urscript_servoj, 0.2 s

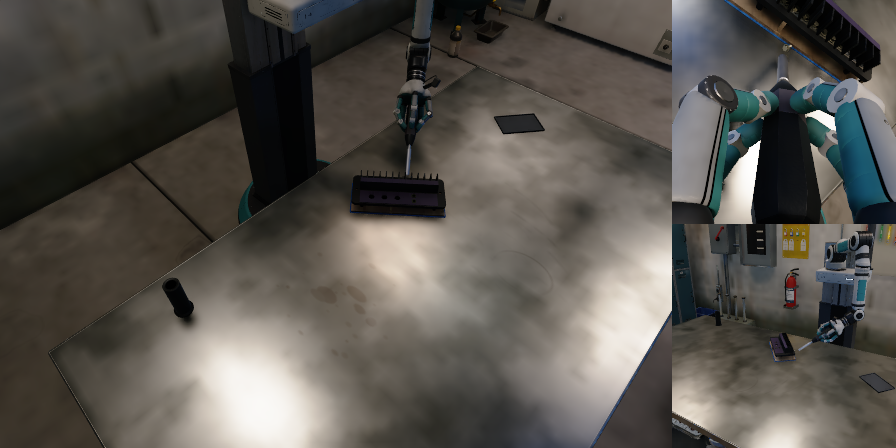R joints -39 68 111 -85 57 -74, 483 75 94, 48 -69 -54, -88 -41 -25, 26, tips 0 -20 144, 20 -7 145, 12 17 145, -13 17 145, -21 -7 145. Torso joints 832. Base. Camera 1103 -917 973, -45 47 -76, 73 69 -1
servoj([-0.6889, 1.1913, 1.9299, -1.4757, 1.0018, -1.2905])
rq_move(213)
set_thumb([0.000, -0.020, 0.144])
set_index([0.020, -0.007, 0.145])
set_middle([0.012, 0.017, 0.145])
set_ring([-0.013, 0.017, 0.145])
set_little([-0.021, -0.007, 0.145])
set_torso([0.832])
set_base([0.000, 0.000, 0.0000])

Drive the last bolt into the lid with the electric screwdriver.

servoj([-0.6869, 1.1894, 1.9283, -1.4763, 1.0028, -1.2931])
rq_move(237)
set_thumb([0.001, 0.005, 0.127])
set_index([-0.019, 0.003, 0.110])
set_middle([-0.015, -0.011, 0.117])
set_ring([0.017, -0.010, 0.113])
set_little([0.018, -0.001, 0.114])
set_base([0.000, 0.000, 0.0001])
